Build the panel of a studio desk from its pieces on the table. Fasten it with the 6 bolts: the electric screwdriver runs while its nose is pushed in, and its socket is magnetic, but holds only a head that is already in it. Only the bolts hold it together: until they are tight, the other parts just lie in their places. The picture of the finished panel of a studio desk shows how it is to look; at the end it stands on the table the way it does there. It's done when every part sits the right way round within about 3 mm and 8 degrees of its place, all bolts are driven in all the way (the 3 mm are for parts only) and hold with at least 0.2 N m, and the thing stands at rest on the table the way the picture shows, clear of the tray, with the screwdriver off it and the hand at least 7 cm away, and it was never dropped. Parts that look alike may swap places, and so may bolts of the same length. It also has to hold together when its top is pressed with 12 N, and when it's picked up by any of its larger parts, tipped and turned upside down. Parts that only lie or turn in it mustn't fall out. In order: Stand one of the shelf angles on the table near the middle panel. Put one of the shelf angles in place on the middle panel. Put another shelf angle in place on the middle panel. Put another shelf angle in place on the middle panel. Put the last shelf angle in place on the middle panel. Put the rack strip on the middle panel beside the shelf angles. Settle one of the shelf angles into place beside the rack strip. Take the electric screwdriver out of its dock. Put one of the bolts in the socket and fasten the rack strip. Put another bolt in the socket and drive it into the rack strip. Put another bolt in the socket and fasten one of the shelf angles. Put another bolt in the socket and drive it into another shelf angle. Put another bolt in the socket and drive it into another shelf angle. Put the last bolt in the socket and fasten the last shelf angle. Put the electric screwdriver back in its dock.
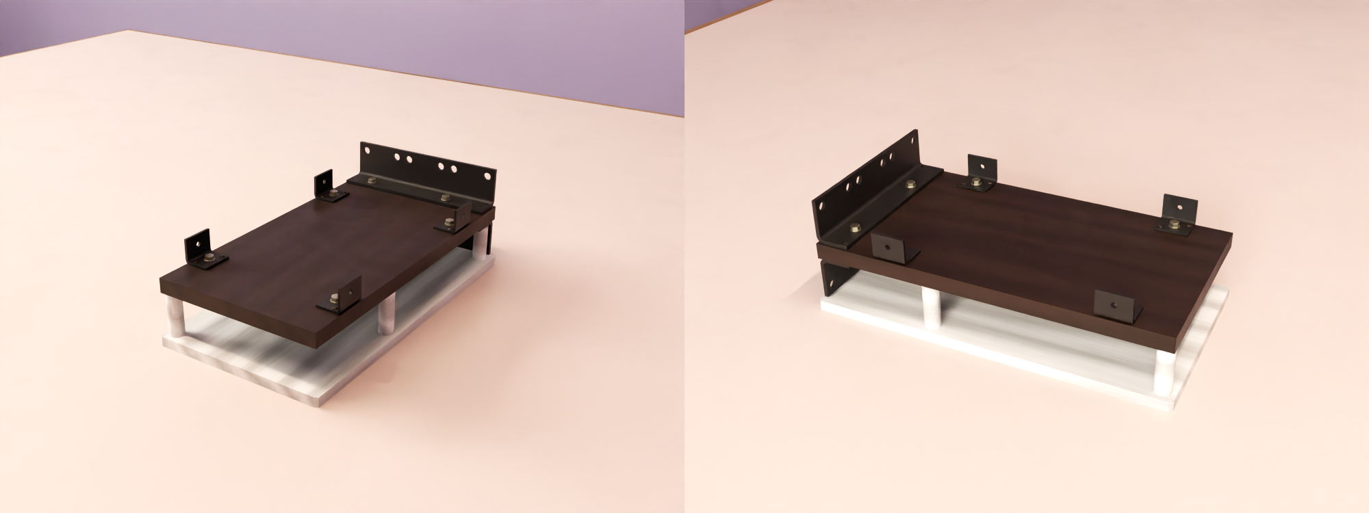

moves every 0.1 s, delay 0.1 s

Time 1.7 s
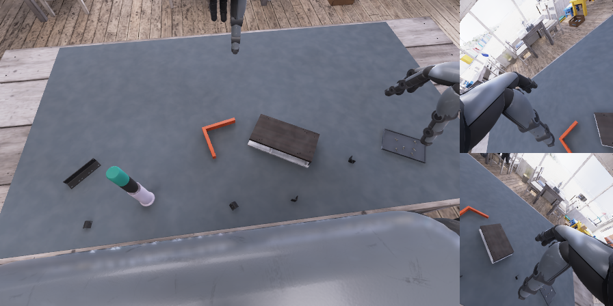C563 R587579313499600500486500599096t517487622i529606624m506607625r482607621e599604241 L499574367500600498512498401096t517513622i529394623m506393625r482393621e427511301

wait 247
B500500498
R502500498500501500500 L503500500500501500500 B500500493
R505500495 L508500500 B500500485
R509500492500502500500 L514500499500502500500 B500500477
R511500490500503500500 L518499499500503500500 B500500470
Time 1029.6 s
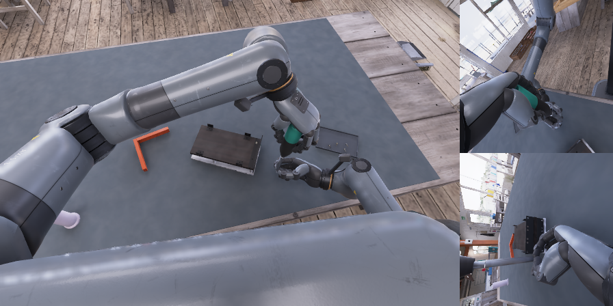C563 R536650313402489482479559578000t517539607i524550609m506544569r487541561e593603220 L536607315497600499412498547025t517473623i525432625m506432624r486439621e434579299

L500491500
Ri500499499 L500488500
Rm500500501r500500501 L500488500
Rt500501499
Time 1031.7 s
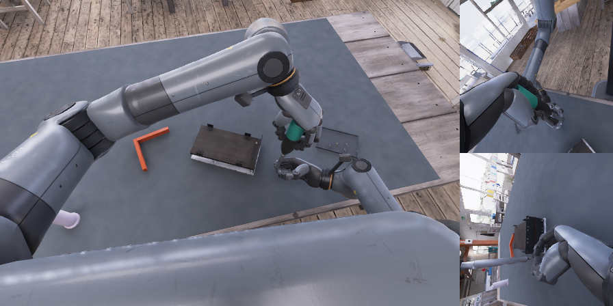C563 R536650313402489482479559578000t518540607i524550609m506544572r487541563e593603220 L536604315497600499412498547025t517474623i525432625m506432624r486439621e435577300

hold
hold
hold
hold
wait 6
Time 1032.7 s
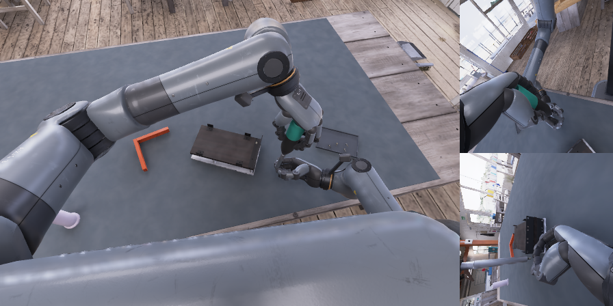C563 R536650313402489482480559578000t518540607i524550609m506544572r487541563e593603220 L536604315497600499412498547025t517474623i525432625m506432624r486439621e435577300

hold
hold
hold
hold
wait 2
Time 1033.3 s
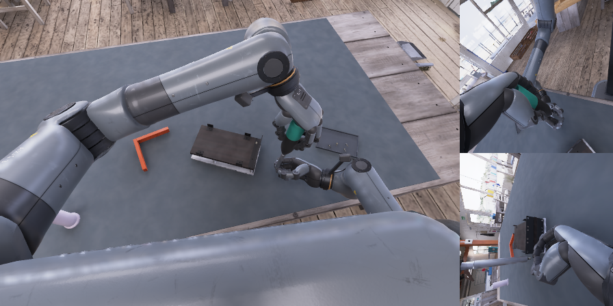C563 R536650313402489482480559578000t518540607i524550609m506544572r487541563e593603220 L536604315497600499412498547025t517474623i525432625m506432624r486439621e435577300

hold
hold
hold
hold
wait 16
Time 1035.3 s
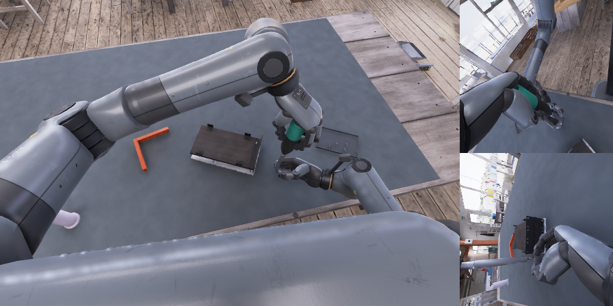C563 R536650313402489482479559578000t518540607i524550609m506544572r487541563e593603220 L536604315497600499412498547025t517474623i525432625m506432624r486439621e435577300

hold
hold
hold
hold
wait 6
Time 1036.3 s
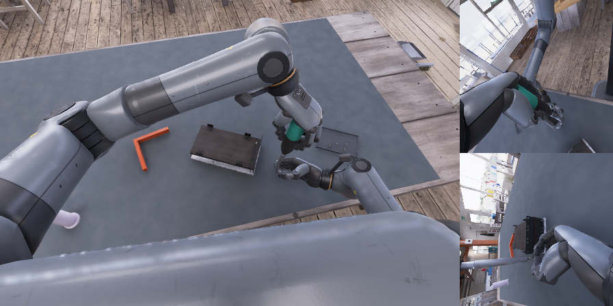C563 R536650313402489482479559578000t518540607i524550609m506544572r487541563e593603220 L536604315497600499412498547025t517474623i525432625m506432624r486439621e435577300

hold
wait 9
R504500501501500499500i500501500r500500501 L498496501500498500500
R512500504502499496500t500497500i501504500m500500501r500500502 L495489503500492500500
R516499507505498489500t500494500i501508500m500500503r500499503 L490486506500485500500
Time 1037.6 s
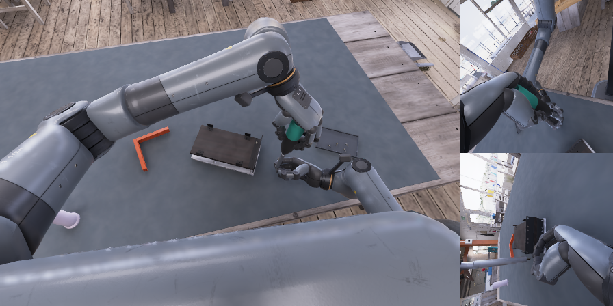C563 R538650313402491482480558579000t518540607i524550609m506544572r487541564e594602221 L535603316497600499411498545025t517474623i525432625m506432624r486439621e433577300

R511497509510497481500t500493500i501509500 L485491510500478500500
R504495509513495476500 L481497513500474500500
R500495509514495474500 L479498512501472499500
R499495509514495473500 L479499512501472499500
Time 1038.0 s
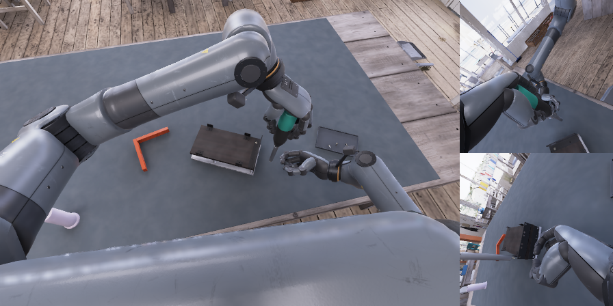C563 R542650317405523477492550586002t518533607i525559608m506544575r487540566e601597222 L528600321498600498401498512025t517474623i525432625m506432624r486439621e423579296

R499495509515495473500 L481499514500472500500
R499495509515495474500 L483503513500474500500
R499495508514496474500e496502498 L487510510500479500500
R498495508514496474500 L490516506500486500500
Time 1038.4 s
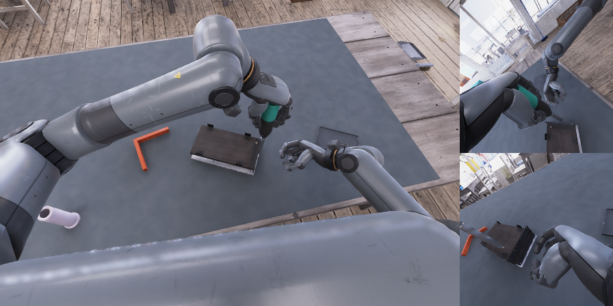C563 R541649321424562480501531595003t518532607i525560609m506544575r487540566e604595222 L519601326499600497404499472025t517474623i525432625m506432624r486439621e415583290

R497496508515495474500 L495517503
R497496508515495473500 L498518500
R498496508514496473500 L499517499501500500500
R498497507514495474500 L499513499
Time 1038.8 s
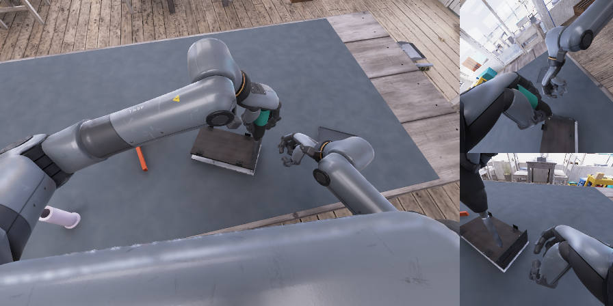C563 R541648324456590493502509600003t518532607i525560609m506544575r487540566e598600222 L517609327500600497407499464025t517474623i525432625m506432624r486439621e414586287

R497499507515495473500
R497500507515495473500 L500500500500500500500
R497502507514495473500
R498505507514495474500
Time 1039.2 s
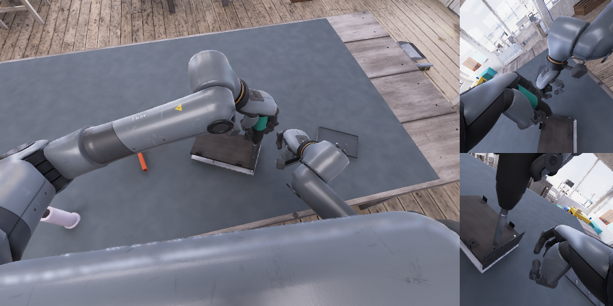C563 R541648328495599512494488599003t518532607i525560609m506544575r487540566e592605223 L517612327500600498407499463025t517474623i525432625m506432624r486439621e414587286

R498508507514496475500
R498511505511497481500
R499515503505498490500e497503504
R500515501
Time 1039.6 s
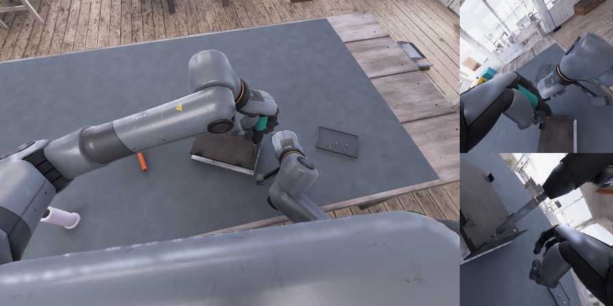C563 R541652331524593528484476596003t518532607i525560609m506544575r487540566e588608224 L517612327500600498407499464025t517474623i525432625m506432624r486439621e414587286

hold
R500502499
hold
hold
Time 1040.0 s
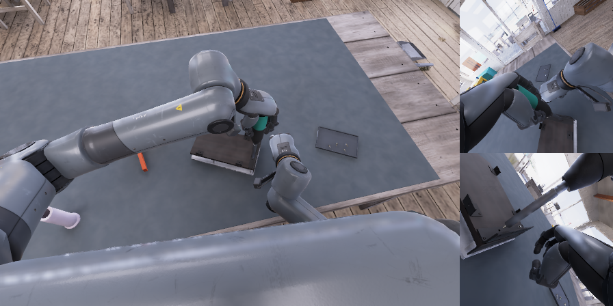C563 R541656331526592529483475595003t518532607i525560609m506544575r487540566e587608225 L517612327500600498407499464025t517474623i525432625m506432624r486439621e414587286

hold
hold
hold
hold
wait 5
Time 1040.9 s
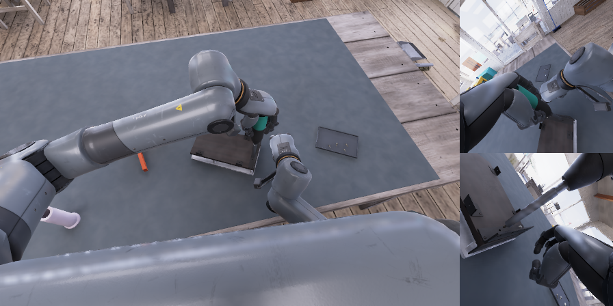C563 R541656331526592529483475595003t518532607i525560609m506544575r487540566e587608225 L517612327500600498407499464025t517474623i525432625m506432624r486439621e414587286

hold
hold
hold
hold
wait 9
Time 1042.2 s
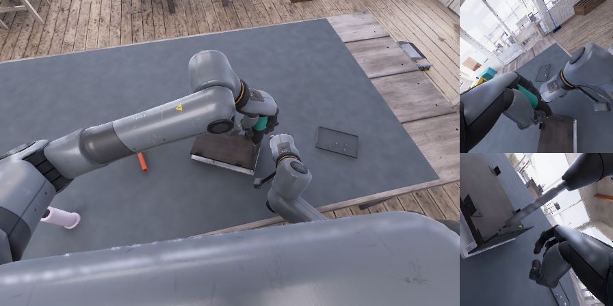C563 R541656331526592529483475595003t518532607i525560609m506544575r487540566e587608225 L517612327500600498407499464025t517474623i525432625m506432624r486439621e414587286

hold
hold
hold
hold
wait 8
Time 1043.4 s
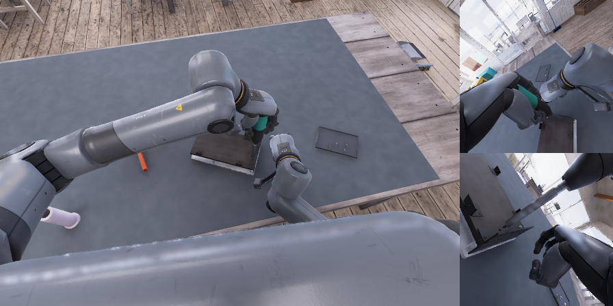C563 R541656331526592529483475595003t518532607i525560609m506544575r487540566e587608225 L517612327500600498407499464025t517474623i525432625m506432624r486439621e414587286

hold
hold
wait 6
L500500500
L500502500
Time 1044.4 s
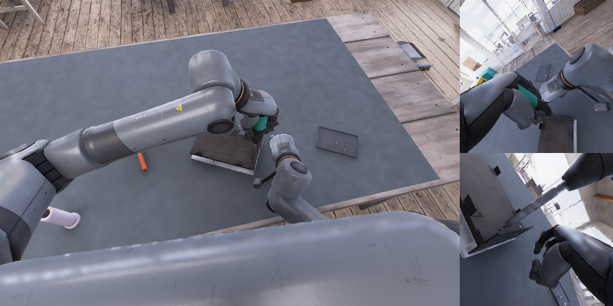C563 R541656331526592529483475595003t518532607i525560609m506544575r487540566e587608225 L517612327500600498407499464025t517474623i525432625m506432624r486439621e414587286

L500503500
L500503500
L500502500
L500501500
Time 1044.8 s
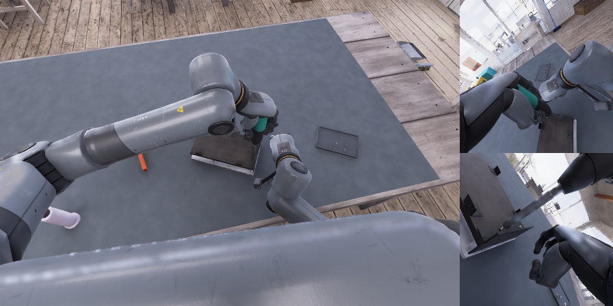C563 R541656331526592529483475595003t518532607i525560609m506544575r487540566e587608225 L517614327500600498407499464025t517474623i525432625m506432624r486439621e414588286

L500501500
L500501499
L500501499
L500501499
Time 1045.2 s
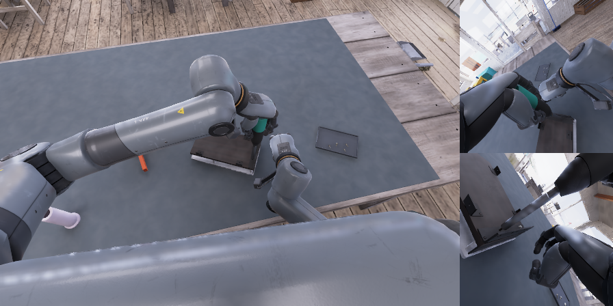C563 R541656331526592529483475595003t518532607i525560609m506544575r487540566e587608225 L517615327500600498407499464025t517474623i525432625m506432624r486439621e414588285

hold
L500500500
L500501500
hold
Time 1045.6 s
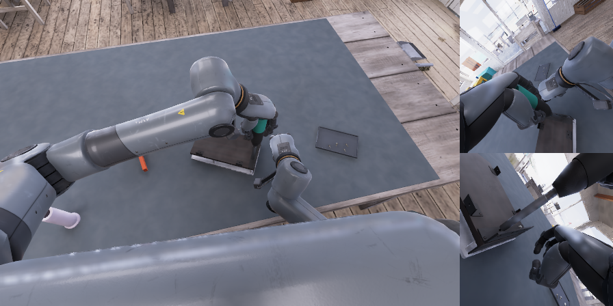C563 R541656331526592529483475595003t518532607i525560609m506544575r487540566e587608225 L517616327500600498407499464025t517474623i525432625m506432624r486439621e414588285

L500500500
L499500500
L499500499
hold
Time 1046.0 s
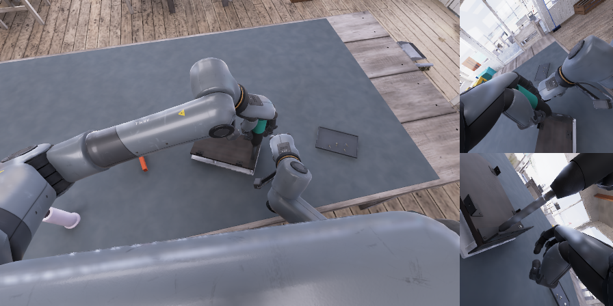C563 R541656331526592529483475595003t518532607i525560609m506544575r487540566e587608225 L517616327500600498407499464025t517473623i525432625m506432624r486439621e414588285

hold
L500500500
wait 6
Lt505462484
hold
hold
hold
hold
hold
R500496500500500501500
